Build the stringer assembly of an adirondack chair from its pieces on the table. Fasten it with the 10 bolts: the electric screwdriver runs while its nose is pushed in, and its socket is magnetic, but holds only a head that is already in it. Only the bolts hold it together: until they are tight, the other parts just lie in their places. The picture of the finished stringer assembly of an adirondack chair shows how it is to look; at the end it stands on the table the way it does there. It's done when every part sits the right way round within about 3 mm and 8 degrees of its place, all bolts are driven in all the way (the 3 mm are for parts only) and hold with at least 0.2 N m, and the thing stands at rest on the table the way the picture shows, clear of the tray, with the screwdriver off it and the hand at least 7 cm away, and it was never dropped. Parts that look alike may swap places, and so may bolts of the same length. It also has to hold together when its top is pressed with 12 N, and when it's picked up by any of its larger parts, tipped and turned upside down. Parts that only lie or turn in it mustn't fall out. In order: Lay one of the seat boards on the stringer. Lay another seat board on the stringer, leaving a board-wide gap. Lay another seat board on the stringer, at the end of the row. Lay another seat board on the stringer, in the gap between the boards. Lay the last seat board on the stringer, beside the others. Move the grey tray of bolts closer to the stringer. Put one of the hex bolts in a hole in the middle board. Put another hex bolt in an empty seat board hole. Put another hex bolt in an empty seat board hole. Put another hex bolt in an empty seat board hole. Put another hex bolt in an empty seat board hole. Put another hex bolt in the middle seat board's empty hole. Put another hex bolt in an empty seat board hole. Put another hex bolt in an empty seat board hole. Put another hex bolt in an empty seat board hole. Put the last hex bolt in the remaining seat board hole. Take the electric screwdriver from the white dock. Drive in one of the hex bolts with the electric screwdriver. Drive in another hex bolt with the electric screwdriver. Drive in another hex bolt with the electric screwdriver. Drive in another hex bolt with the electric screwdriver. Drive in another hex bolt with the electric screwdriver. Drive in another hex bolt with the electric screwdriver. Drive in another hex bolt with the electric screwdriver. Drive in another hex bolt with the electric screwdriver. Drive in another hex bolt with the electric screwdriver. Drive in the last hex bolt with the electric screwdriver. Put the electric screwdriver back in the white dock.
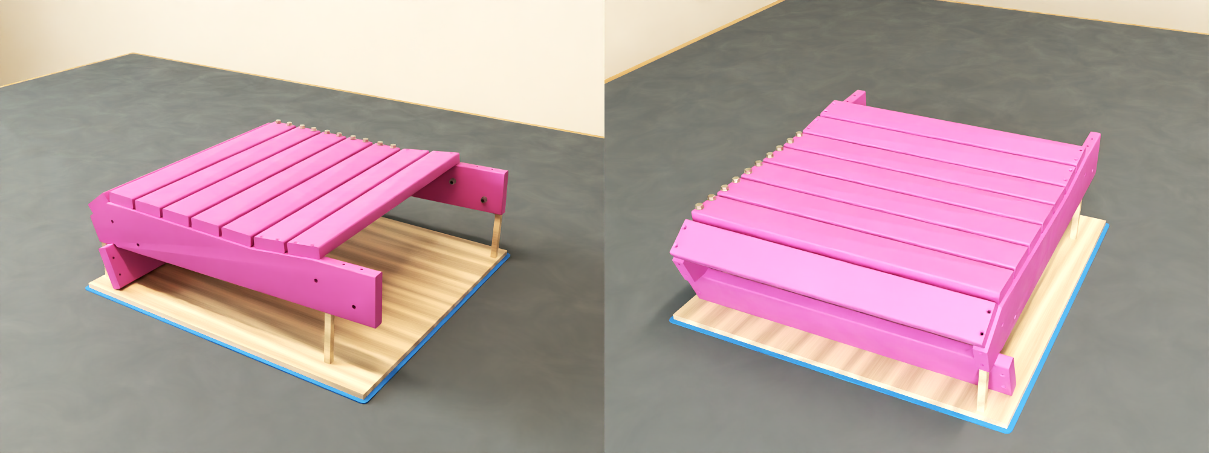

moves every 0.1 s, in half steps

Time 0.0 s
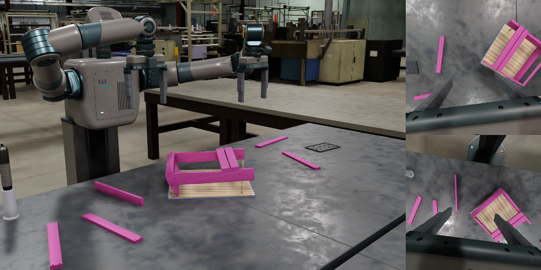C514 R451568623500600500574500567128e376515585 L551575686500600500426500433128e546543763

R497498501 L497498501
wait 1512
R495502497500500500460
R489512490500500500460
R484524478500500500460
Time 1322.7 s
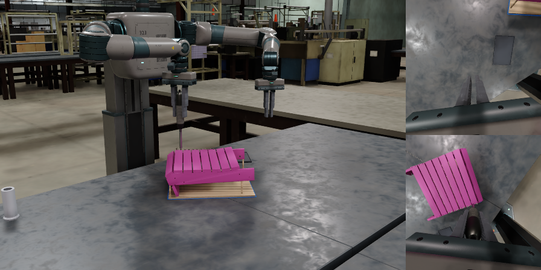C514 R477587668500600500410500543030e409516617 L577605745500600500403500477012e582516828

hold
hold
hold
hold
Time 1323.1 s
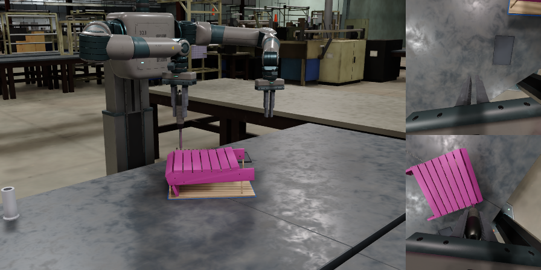C514 R477587668500600500410500543030e409516617 L577605745500600500403500477012e582516828

hold
hold
hold
hold
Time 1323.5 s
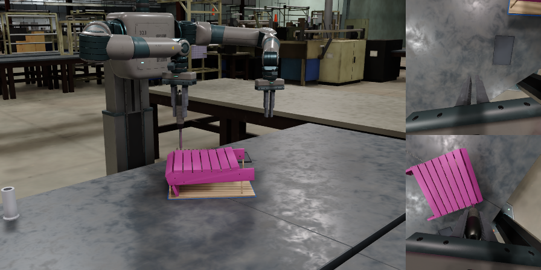C514 R477587668500600500410500543030e409516617 L577605745500600500403500477012e582516828

hold
hold
hold
hold
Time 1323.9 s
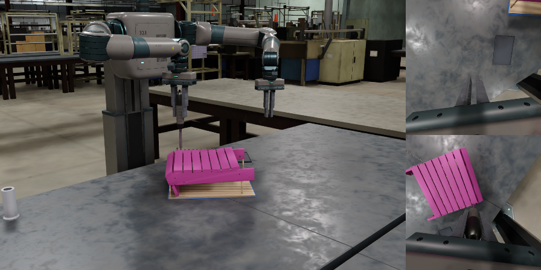C514 R477587668500600500410500543030e409516617 L577605745500600500403500477012e582516828

hold
hold
hold
hold
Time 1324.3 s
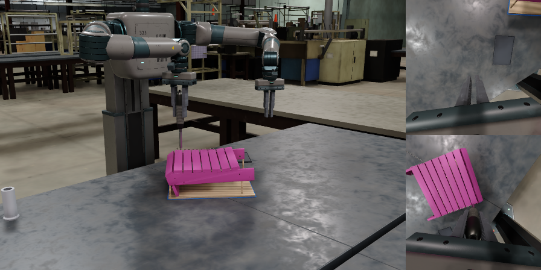C514 R477587668500600500410500543030e409516617 L577605745500600500403500477012e582516828

hold
hold
hold
hold
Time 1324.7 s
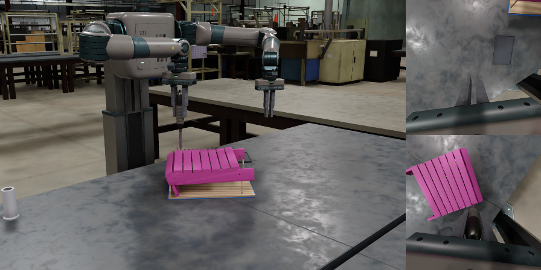C514 R477587668500600500410500543030e409516617 L577605745500600500403500477012e582516828

hold
hold
hold
hold
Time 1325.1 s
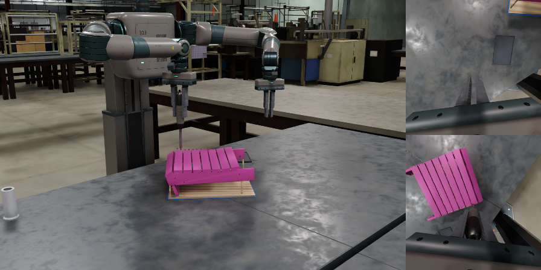C514 R477587668500600500410500543030e409516617 L577605745500600500403500477012e582516828

hold
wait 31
R496498500
R496496500
R495496502
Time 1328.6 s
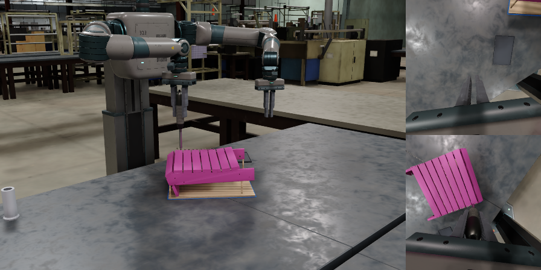C514 R477587668500600500410500543030e409516617 L577605745500600500403500477012e582516828

R495496502
R494496504
R495498502
R497500501
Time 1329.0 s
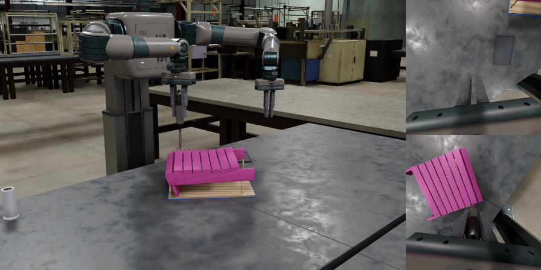C514 R476587668500600500410500543030e409516617 L577605745500600500403500477012e582516828

hold
hold
R499498502
hold
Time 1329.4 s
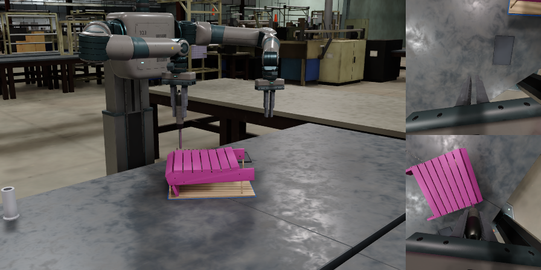C514 R477588668500600500410500543030e409516617 L577605745500600500403500477012e582516828

R496498503
hold
R498500499
hold
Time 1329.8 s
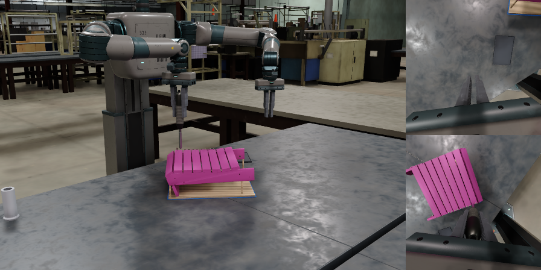C514 R477588668500600500410500543030e409516617 L577605745500600500403500477012e582516828

R498502499
R497504501
R497508501
R496510500
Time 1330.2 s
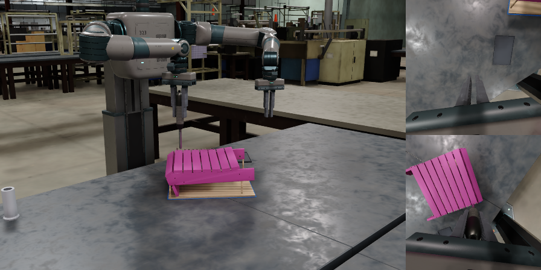C514 R477588668500600500410500543030e409516617 L577605745500600500403500477012e582516828

hold
hold
hold
R498506499
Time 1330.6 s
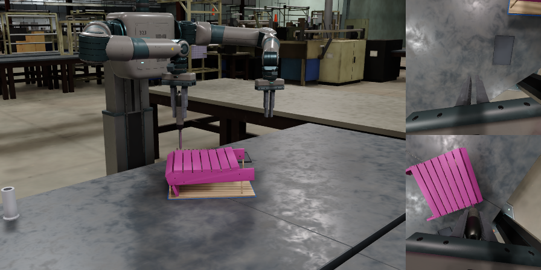C514 R477588668500600500410500543030e409516617 L577605745500600500403500477012e582516828

hold
hold
R496504500
hold
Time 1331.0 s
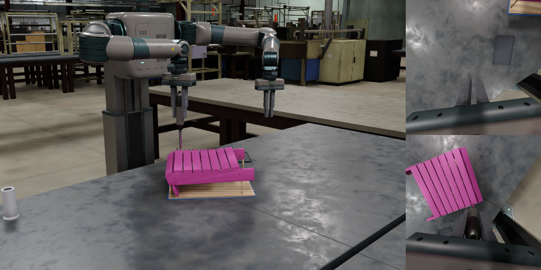C514 R477589668500600500410500543030e409516617 L577605745500600500403500477012e582516828

R495504502
hold
hold
hold
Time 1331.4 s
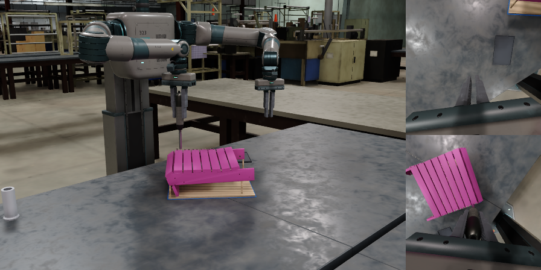C514 R477589668500600500410500543030e409516617 L577605745500600500403500477012e582516828

R497504501
hold
hold
R496504500
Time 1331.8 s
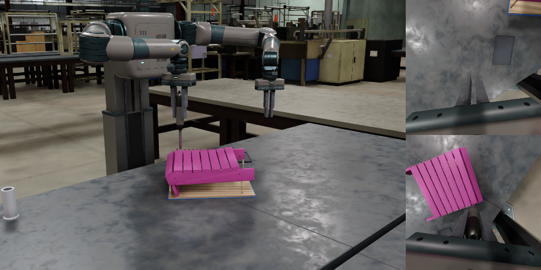C514 R477589668500600500410500543030e409516617 L577605745500600500403500477012e582516828

hold
R496506500
hold
hold
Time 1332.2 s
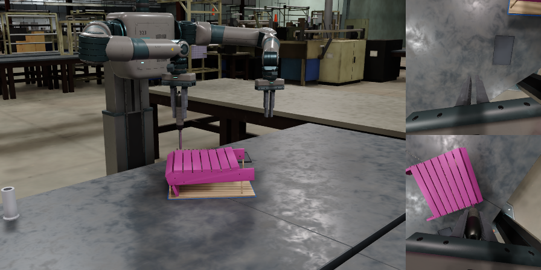C514 R477589668500600500410500543030e409517617 L577605745500600500403500477012e582516828

hold
hold
hold
R497504501
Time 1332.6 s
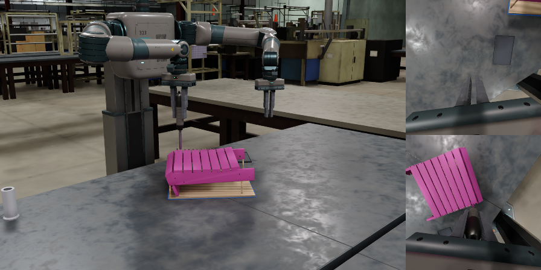C514 R477589668500600500410500543030e409517617 L577605745500600500403500477012e582516828

hold
hold
R498506499
hold
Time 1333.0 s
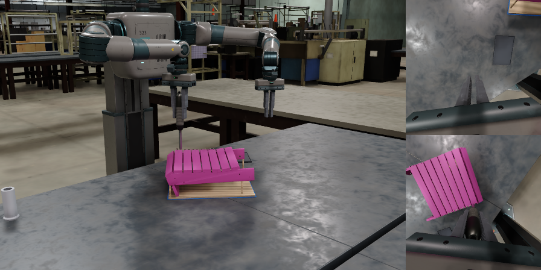C514 R477589668500600500410500543030e409517617 L577605745500600500403500477012e582516828

hold
R496506500
hold
R495506502
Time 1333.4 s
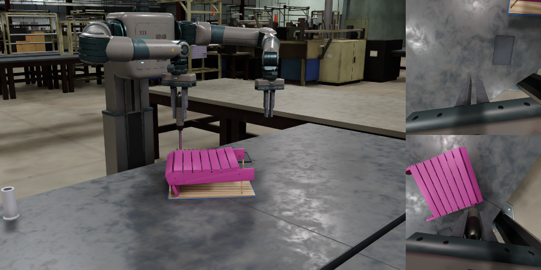C514 R477589668500600500410500543030e409517617 L577605745500600500403500477012e582516828

R497506501
R497506501
R497506501
hold
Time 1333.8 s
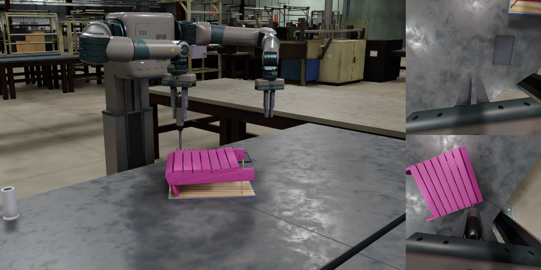C514 R477589668500600500410500543030e409517617 L577605745500600500403500477012e582516828

hold
hold
R496504500
hold
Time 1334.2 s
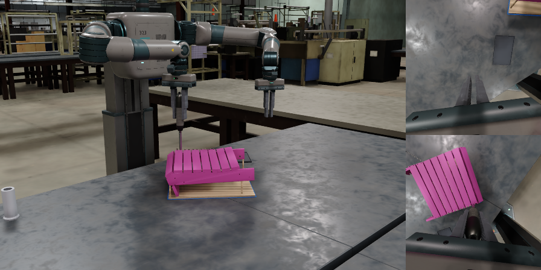C514 R477590668500600500410500543030e409517617 L577605745500600500403500477012e582516828

hold
hold
R497506501
hold
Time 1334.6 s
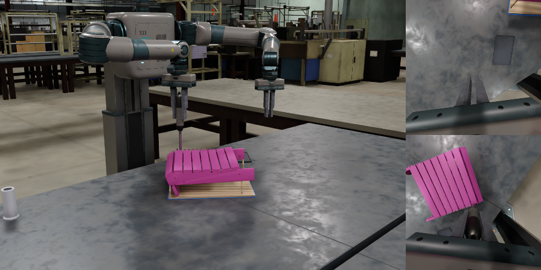C514 R477590668500600500410500543030e409517617 L577605745500600500403500477012e582516828

R498506499
R498506499
hold
hold
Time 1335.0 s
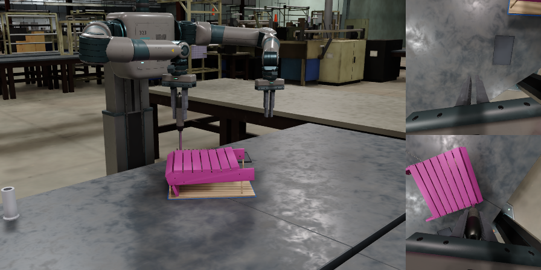C514 R477590668500600500410500543030e409517617 L577605745500600500403500477012e582516828

hold
R497506501
hold
hold
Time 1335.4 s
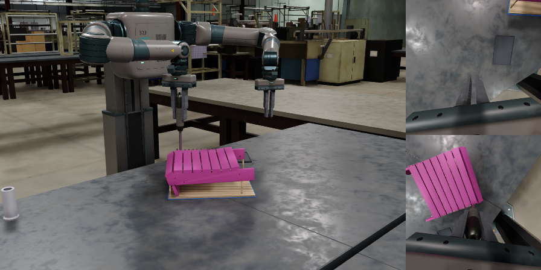C514 R477590668500600500410500543030e409517617 L577605745500600500403500477012e582516828

hold
hold
hold
R496506500
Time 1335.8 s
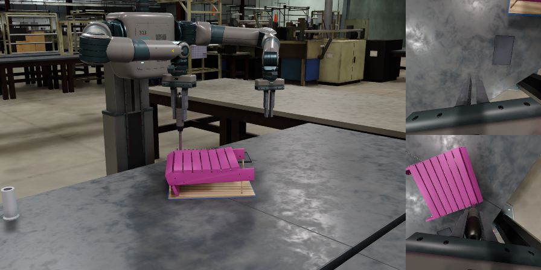C514 R477590668500600500410500543030e409517617 L577605745500600500403500477012e582516828

hold
hold
hold
R497502501
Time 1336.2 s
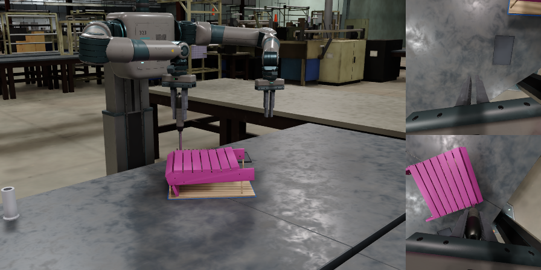C514 R477590668500600500410500543030e409518617 L577605745500600500403500477012e582516828

R497498501
R497496501
R497496501
hold
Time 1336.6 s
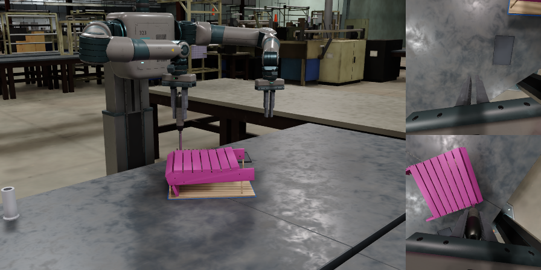C514 R477589668500600500410500543030e409517617 L577605745500600500403500477012e582516828

hold
hold
hold
hold
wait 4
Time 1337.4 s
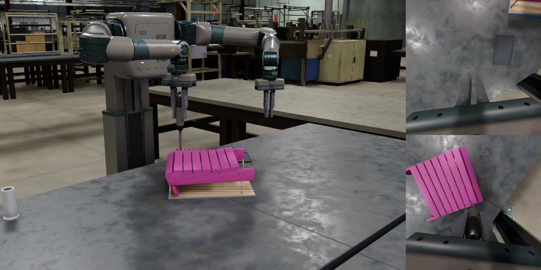C514 R477589668500600500410500543030e409517617 L577605745500600500403500477012e582516828

hold
hold
hold
hold
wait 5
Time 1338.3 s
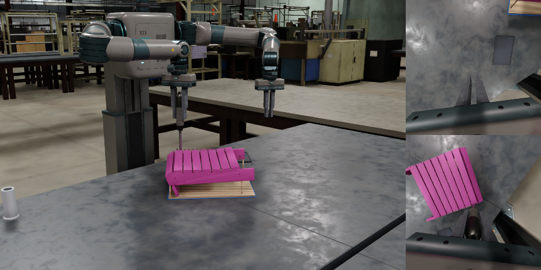C514 R477589668500600500410500543030e409517617 L577605745500600500403500477012e582516828

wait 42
R497500501
R497492501
R497484501
R497476501
R494470499
R487476500
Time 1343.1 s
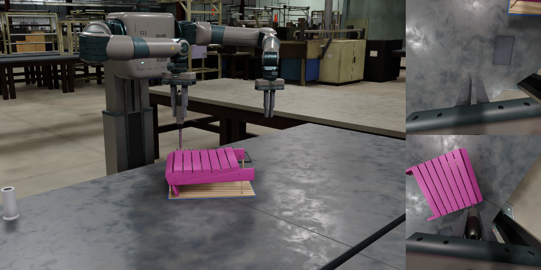C514 R477587668500600500410500543030e409516617 L577605745500600500403500477012e582516828

R479484498
R477494497
R479500496
R486504497
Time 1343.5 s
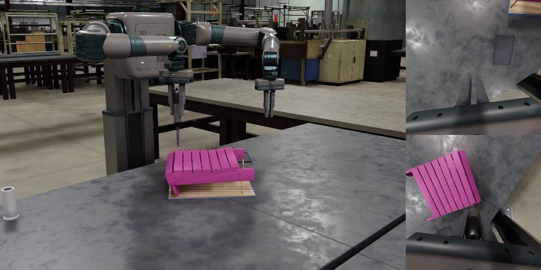C514 R474586668500600500410500543030e406515617 L577605745500600500403500477012e582516828

R491504500
R495506502
hold
R497504501
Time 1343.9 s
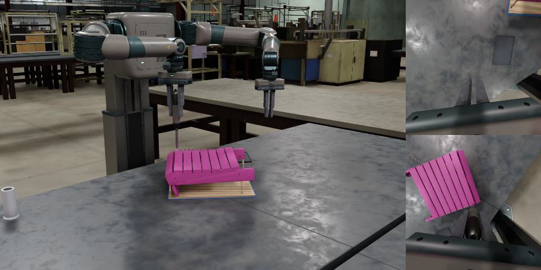C514 R473587667500600500410500543030e405516616 L577605745500600500403500477012e582516828

hold
hold
hold
hold
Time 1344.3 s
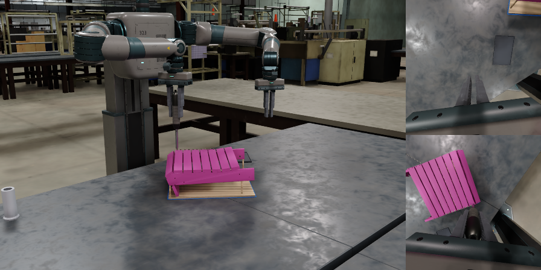C514 R473587667500600500410500543030e405516616 L577605745500600500403500477012e582516828

hold
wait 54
R497496501
R495496502
hold
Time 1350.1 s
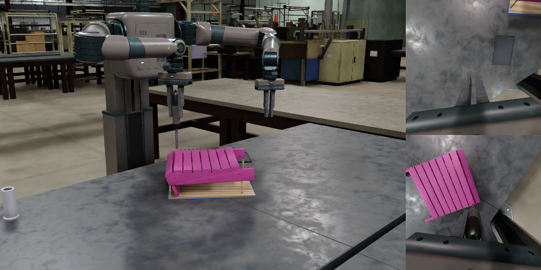C514 R473587668500600500410500543030e405516616 L577605745500600500403500477012e582516828

R495498502
hold
R496500503
hold
R497500501
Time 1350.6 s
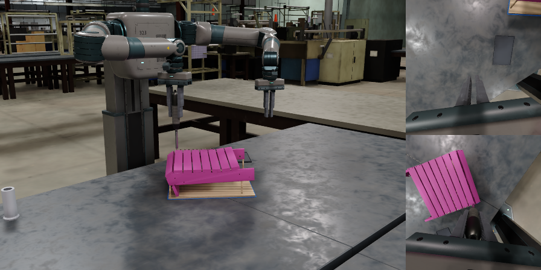C514 R473587668500600500410500543030e405516616 L577605745500600500403500477012e582516828

R499500502
hold
R496500503
hold
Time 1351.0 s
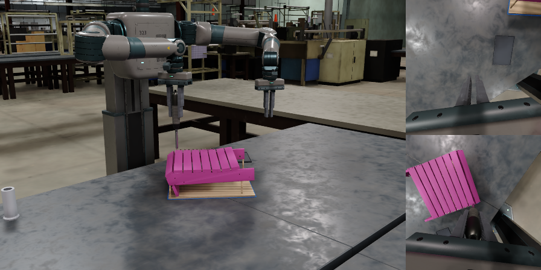C514 R473587668500600499410500543030e406516617 L577605745500600500403500477012e582516828

R495500502
R496500500
R496502500
R497504501
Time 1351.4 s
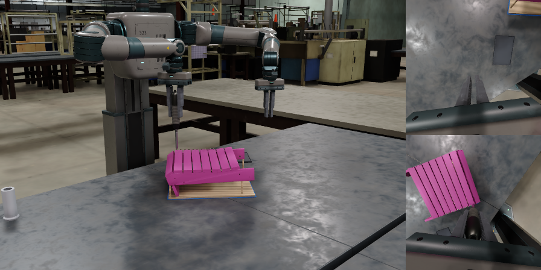C514 R473587668501600500410501543030e405516616 L577605745500600500403500477012e582516828

R496506503
R496508503
R496510500
hold
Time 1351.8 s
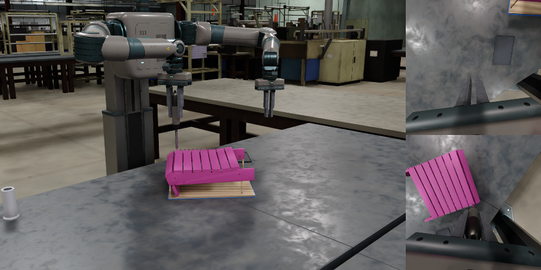C514 R473588668500600499410501543030e405517616 L577605745500600500403500477012e582516828

hold
hold
hold
hold
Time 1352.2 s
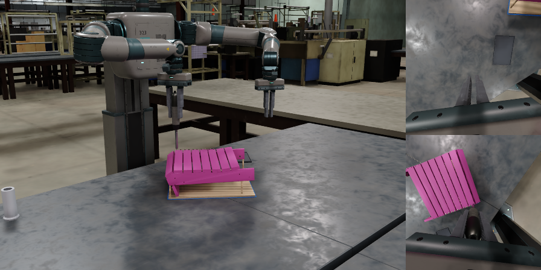C514 R473588668500600500410500543030e405517616 L577605745500600500403500477012e582516828

R497506501
hold
hold
hold
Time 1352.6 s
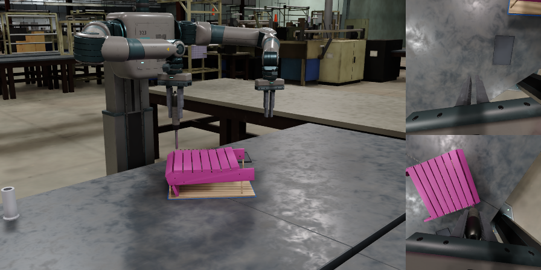C514 R473589668500600500410500543030e405517617 L577605745500600500403500477012e582516828

hold
R497506501
hold
hold
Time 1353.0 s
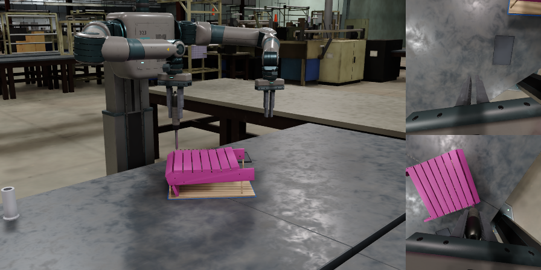C514 R473589668500600500410500543030e405517617 L577605745500600500403500477012e582516828

hold
R496506498
hold
hold
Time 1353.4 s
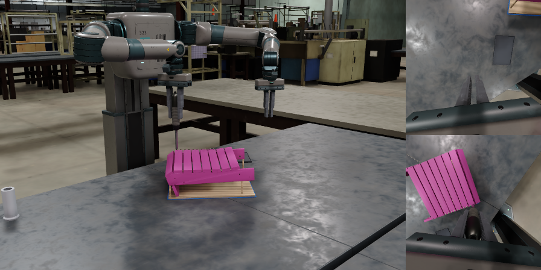C514 R473589668500600500410500543030e405517617 L577605745500600500403500477012e582516828

hold
R497506501
hold
hold
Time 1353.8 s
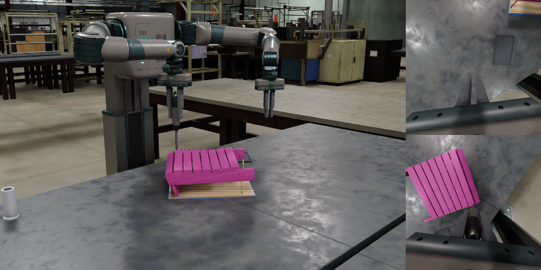C514 R473589668500600500410500543030e405517617 L577605745500600500403500477012e582516828

hold
hold
hold
hold
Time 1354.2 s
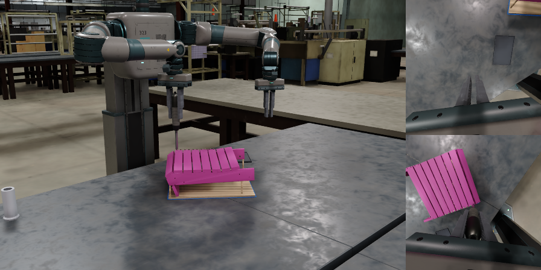C514 R473589668500600500410500543030e405517617 L577605745500600500403500477012e582516828

R497506501
hold
hold
hold
